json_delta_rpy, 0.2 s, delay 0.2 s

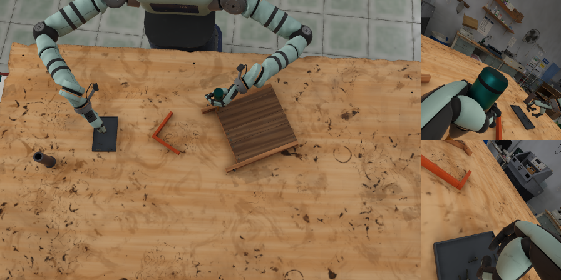R 635 -268 52, 0 1 -100, 83 56 0, 5, tips 15 27 91, 15 52 91, 5 36 62. L 532 147 165, -12 -97 -22, -99 10 11, 0, tips 12 -44 99, 18 -41 102, 4 -32 97. Base. Camera 1035 175 1466, -25 -1 -97, -5 100 1

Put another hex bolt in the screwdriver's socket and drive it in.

{"right": {"position": {"x": -1.6, "y": -0.9, "z": 0.0}, "rotation": {"roll": 1.0, "pitch": -0.1, "yaw": -8.1}}}
